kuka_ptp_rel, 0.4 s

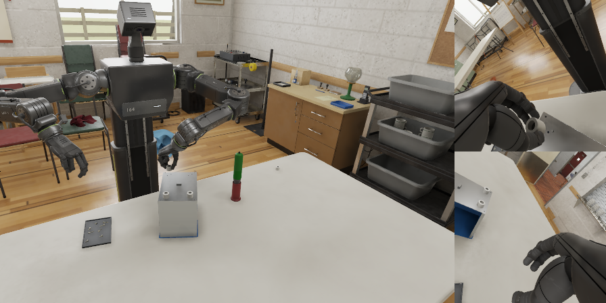R joints 22 82 -15 118 90 -62 -6, 453 -331 317, 0 0 -100, 82 57 0, 36, tips 12 15 104, 20 64 106, 5 64 105, -8 34 55, -18 33 50. L joints 81 27 -96 102 116 -69 -77, 368 4 207, 0 0 -100, 80 60 0, 15, tips 12 -26 104, 20 -53 105, 5 -54 104, -9 -36 47, -18 -35 43. Torso joints 785. Base. Camera 1346 -381 791, -75 50 -44, 53 84 5

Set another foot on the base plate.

R: GRIP(36.2)
L: PTP_REL {A1 -0.69, A2 -0.61, A3 -1.07, A4 -1.01, A5 -0.35, A6 0.61, A7 -1.45}
L: GRIP(0.0)
